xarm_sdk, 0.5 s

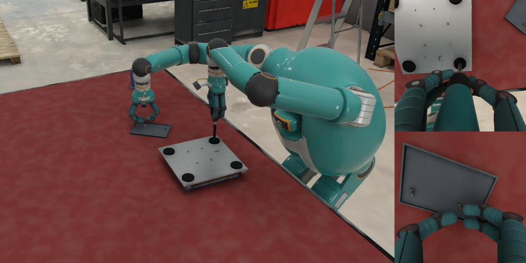R 522 -411 21, 0 0 -100, 95 -30 0, 7, tips 0 -13 129, 12 12 131, -12 12 131. L 365 -132 162, 0 0 -100, -17 -99 0, 22, tips 0 20 145, 12 -18 146, -12 -20 146. Base. Camera 1090 1040 913, -42 -75 -52, -88 48 2
right.set_servo_cartesian([521.6, -411.3, 21.1, -179.9, 0.0, 72.3])
right.set_gripper_position(50)
right.move_thumb(0.0, -12.9, 129.2)
right.move_index(11.5, 11.9, 130.6)
right.move_middle(-11.5, 11.6, 130.8)
left.set_servo_cartesian([364.6, -131.8, 161.8, -179.9, 0.2, -9.9])
left.set_gripper_position(147)
left.move_thumb(0.0, 19.6, 145.2)
left.move_index(11.5, -18.2, 145.9)
left.move_middle(-11.5, -20.4, 146.1)
base.move(0.0, 0.0, 0.0)

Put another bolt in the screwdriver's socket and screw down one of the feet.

right.set_servo_cartesian([521.7, -411.3, 21.1, -179.9, 0.0, 72.3])
right.move_thumb(0.0, -12.4, 129.4)
right.move_index(11.5, 12.0, 130.5)
right.move_middle(-11.5, 12.1, 130.7)
left.set_servo_cartesian([364.1, -131.2, 161.8, -179.8, 0.4, -9.8])
left.set_gripper_position(47)
left.move_thumb(0.0, -12.8, 127.4)
left.move_index(11.5, 3.7, 136.8)
left.move_middle(-11.5, 8.6, 132.1)
base.move(0.1, -0.2, 0.0)
